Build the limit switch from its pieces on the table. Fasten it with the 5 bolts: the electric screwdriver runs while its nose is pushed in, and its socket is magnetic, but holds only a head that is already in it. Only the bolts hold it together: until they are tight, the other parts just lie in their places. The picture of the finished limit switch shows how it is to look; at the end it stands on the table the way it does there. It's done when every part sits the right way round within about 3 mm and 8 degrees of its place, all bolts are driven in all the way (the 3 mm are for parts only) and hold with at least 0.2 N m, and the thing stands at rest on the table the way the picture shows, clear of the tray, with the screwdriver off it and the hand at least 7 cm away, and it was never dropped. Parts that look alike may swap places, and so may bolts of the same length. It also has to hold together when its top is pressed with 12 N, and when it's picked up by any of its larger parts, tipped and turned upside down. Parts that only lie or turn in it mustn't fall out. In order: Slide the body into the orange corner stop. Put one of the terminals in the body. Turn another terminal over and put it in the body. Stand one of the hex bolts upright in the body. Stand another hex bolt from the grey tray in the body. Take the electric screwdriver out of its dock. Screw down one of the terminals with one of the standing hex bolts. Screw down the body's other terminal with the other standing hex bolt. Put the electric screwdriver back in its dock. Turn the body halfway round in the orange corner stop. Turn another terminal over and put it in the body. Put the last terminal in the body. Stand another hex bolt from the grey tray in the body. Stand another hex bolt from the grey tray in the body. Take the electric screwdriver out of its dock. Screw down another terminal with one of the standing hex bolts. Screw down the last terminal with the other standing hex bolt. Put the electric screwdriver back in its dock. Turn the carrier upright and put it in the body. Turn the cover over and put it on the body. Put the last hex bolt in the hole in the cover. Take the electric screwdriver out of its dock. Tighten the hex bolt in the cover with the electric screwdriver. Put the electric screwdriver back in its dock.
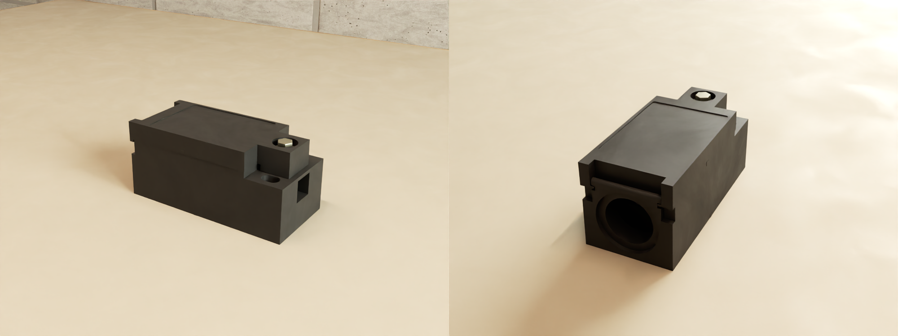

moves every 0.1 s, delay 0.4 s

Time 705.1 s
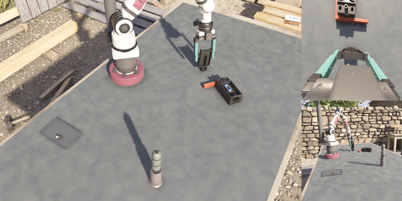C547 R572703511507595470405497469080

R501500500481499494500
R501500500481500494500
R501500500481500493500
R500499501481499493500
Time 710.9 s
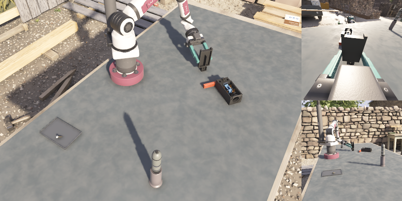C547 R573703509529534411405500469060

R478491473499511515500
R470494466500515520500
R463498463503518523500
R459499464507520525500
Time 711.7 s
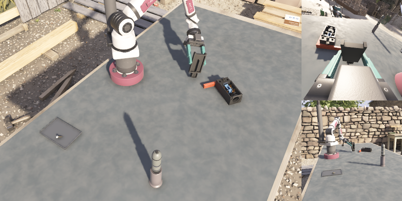C547 R559698493498540408405471489061

R477503497527520516500
R488504501530518511500
R499504503532517506500
R512504503533515500500
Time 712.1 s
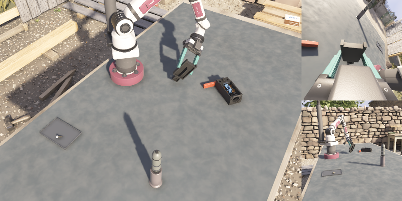C547 R542698482456549425421439506060

R523505502533513494500
R533504497531510488500
R540503491528508484500
R545501485525506480500
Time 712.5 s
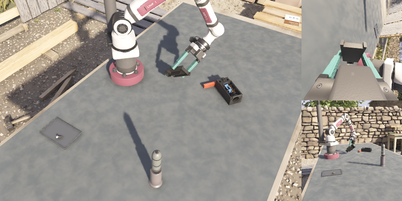C547 R536699482431564465434425495061

R548499479521505478500
R548498474516503478500
R547497471511502478500
R543496471508501479500
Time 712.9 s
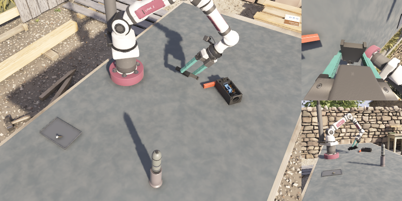C547 R547701482437577504424439477061

R537496474505500482500
R527497480502500487500
R517498486501501491500
R509499492500500495500
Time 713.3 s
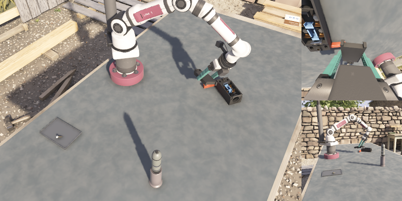C547 R569700471466588534408477469061

R504500497500500498500
hold
hold
hold
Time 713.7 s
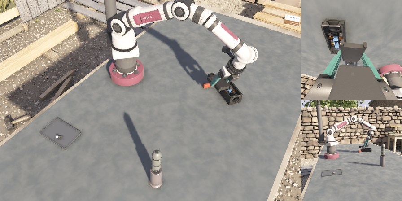C547 R581699462484591539405497468061

hold
hold
hold
hold
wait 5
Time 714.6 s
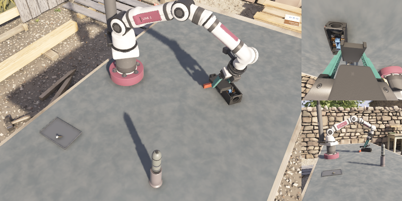C547 R582699461486591539405499468061

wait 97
R499499500
R497498501499501502500
R492498502498502504500
R483498504495503509500
R473498505490505514500
R462498505484507519500
R454500503479509522500
R454500498473509522500
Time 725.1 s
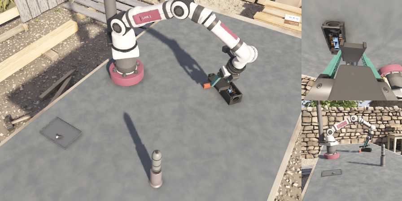C547 R580698462483591537405495470061

R458499492469509520500
R465498486465507515500
R474498482463505510500
R486497479462503504500
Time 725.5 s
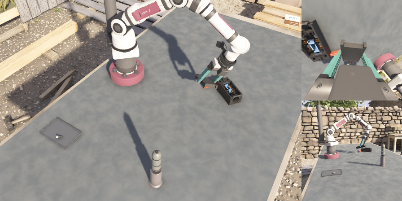C547 R563698463462591517408464487061

R498497478461501498500
R512498480463499491500
R523500483466496487500
R528502488472494485500
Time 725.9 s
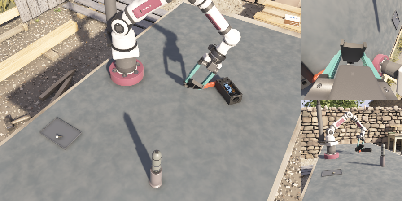C547 R550697457446581478416449519061

R528503493478494484500
R523502497486495487500
R517501499492496491500
R509501500496498496500
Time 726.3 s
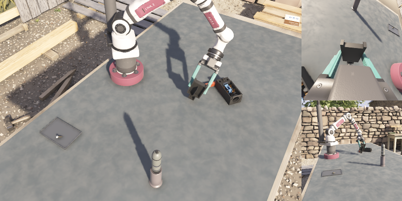C547 R556697449456566439411476538061

hold
hold
hold
hold
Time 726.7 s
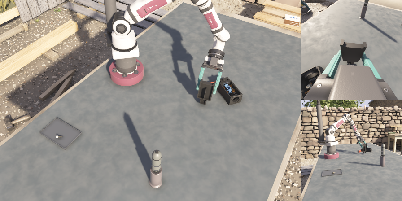C547 R564697448471559425406498535060

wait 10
R500502499500499499500
R500504499
R500505499
R501504499
R501503500
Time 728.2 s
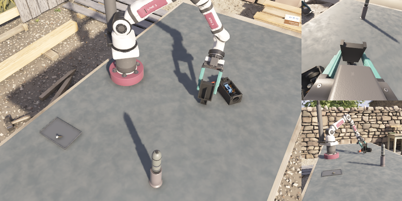C547 R565698448471559424406498534060

R500502500
R500502500
R500503500
hold
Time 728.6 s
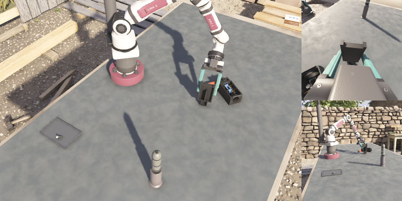C547 R565699448472559424406499534060

R500500500
hold
hold
hold
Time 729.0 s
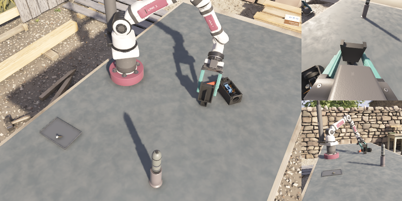C547 R565700448472559424406499534060

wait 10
R499500500
hold
R500500500500500500520
hold
hold
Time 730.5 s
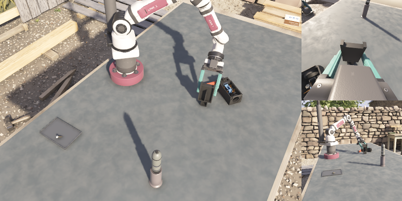C547 R565700448472559424406499534060

hold
R500500500499500500500
R500501500497500500500
R500501501495500501500
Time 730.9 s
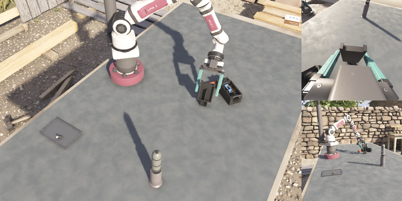C547 R565700448472559424406499534080

R501502503492500503500
R502503504489500504500
R502503505487500504500
R502503505487500503500
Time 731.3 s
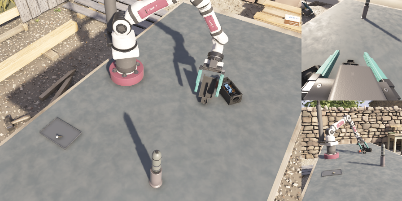C547 R565700448472557422406500534080

R502503504490500502500
R501502502494500502500
hold
hold
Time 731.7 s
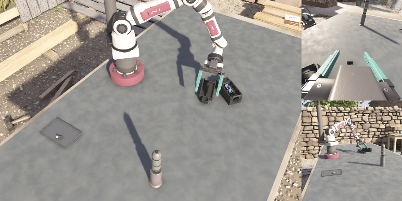C547 R565701450469542415406500534080

hold
hold
hold
hold
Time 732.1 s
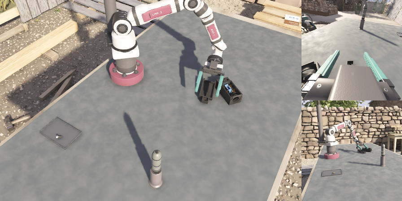C547 R566702450468534412406500534080

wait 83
R500497501
R500494501
R500488500
R499483498501501500500
R493479497504504501500
R487476497507508503500
R480477498513512504500
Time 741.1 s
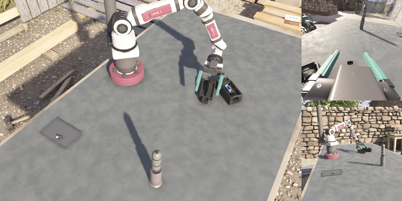C547 R566701451468535412406500534080

R475481499519516505500
R473487503525517506500
R475493507530517505500
R479499511533515502500
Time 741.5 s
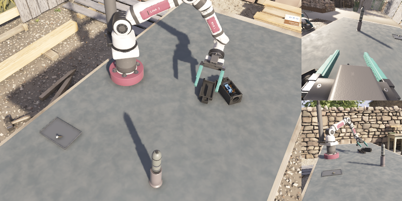C547 R563692450463539416408497539080

R485503515535513499500
R492506518536511497500
R498508519537510494500
R504510519536508491500
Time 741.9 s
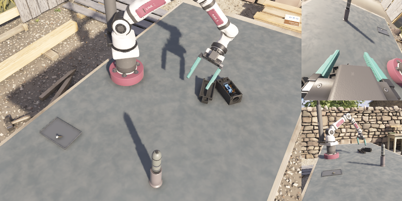C547 R552687451443560444420474553080

R508512518536507488500
R512513516535506486500
R515514514534506483500
R519515510532507480500
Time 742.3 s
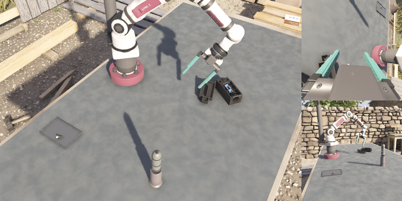C547 R548689458441580490426451546080

R522516506530508477500
R525518499526510475500
R527521494523511475500
R525521489518511476500
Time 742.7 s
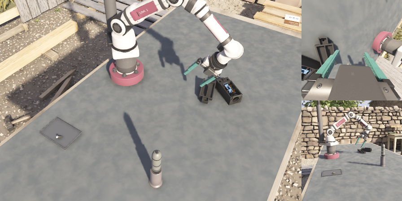C547 R552694465458583537419447526080

R521520487514510479500
R515516488509508484500
R509512491505506489500
R505508495
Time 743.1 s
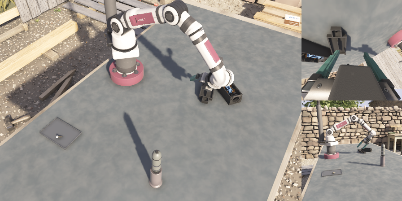C547 R563702466491570571407468519080

R502504498500502498500
hold
hold
hold
